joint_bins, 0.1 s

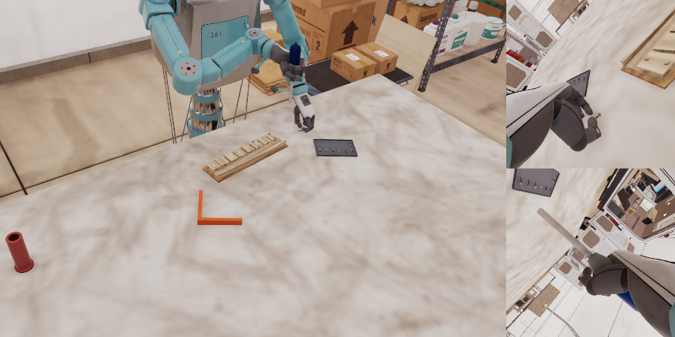R joints 70 11 -83 115 -22 -90 -12, 534 15 311, 90 -43 -5, 43 90 -2, 0, tips 37 63 103, 19 34 73, 6 33 72. L joints 19 25 -40 113 1 -78 46, 453 152 5, -1 0 -100, -100 -1 1, 0, tips 17 -36 106, 19 -58 107, 7 -43 74. Torso joints 291. Base. Camera 1548 -922 1060, -61 47 -64, 57 82 6

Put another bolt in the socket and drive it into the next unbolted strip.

128 128 128 128 128 128 128 0 128 128 128 128 128 128 128 128 128 128 128 128 126 127 130 128 0 128 128 128 128 128 128 128 128 128 128 128 128 128
